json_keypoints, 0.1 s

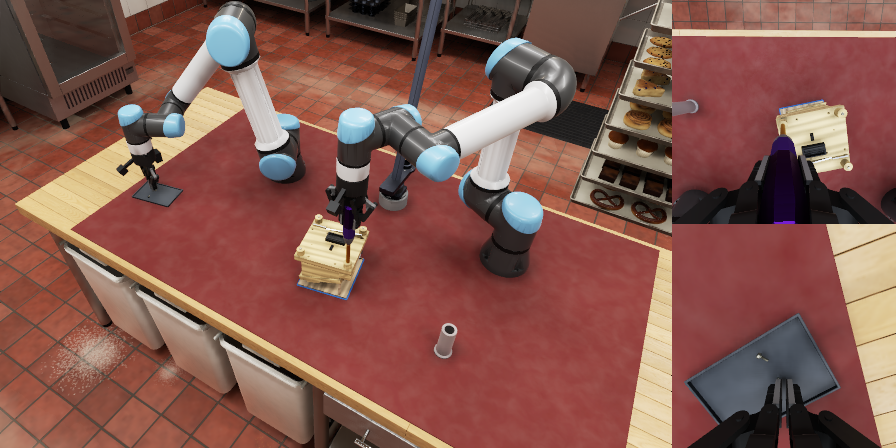R 404 -750 34, 0 1 -100, -33 -94 0, 4. L 441 67 305, -1 -2 -100, 0 -100 2, 30. Camera 1221 484 1143, -62 -36 -70, -52 86 2
{"right": {"points": [404.2, -750.6, 154.3, 407.9, -738.5, 34.3, 399.9, -761.2, 34.2]}, "left": {"points": [442.0, 68.9, 425.4, 441.0, 41.9, 305.8, 441.1, 92.1, 305.0]}}

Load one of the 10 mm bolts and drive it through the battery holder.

{"right": {"points": [405.5, -750.8, 156.8, 409.4, -737.5, 36.8, 400.5, -762.9, 36.7]}, "left": {"points": [441.7, 69.1, 420.8, 441.0, 46.9, 301.2, 441.0, 87.2, 300.5]}}
